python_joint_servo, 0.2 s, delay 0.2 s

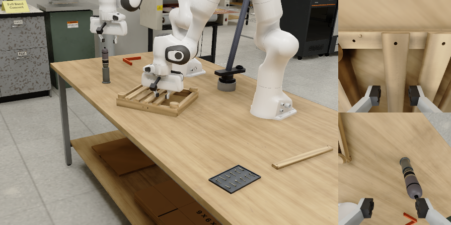R joints -6 -5 9 138 1 47 -38, 540 -340 250, 0 0 -100, 64 -77 0, 58. L joints 15 21 17 139 -19 22 -96, 457 80 65, 1 1 -100, 57 -82 0, 38. Camera 1286 1488 658, -49 -79 -38, -86 52 3
right.servo_j([-0.112, -0.092, 0.153, 2.405, 0.019, 0.825, -0.667])
right.gripper.move(0.058)
left.servo_j([0.270, 0.370, 0.300, 2.424, -0.326, 0.378, -1.676])
left.gripper.move(0.038)

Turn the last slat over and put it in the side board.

left.servo_j([0.157, 0.200, 0.363, 2.534, -0.150, 0.452, -1.708])
left.gripper.move(0.043)
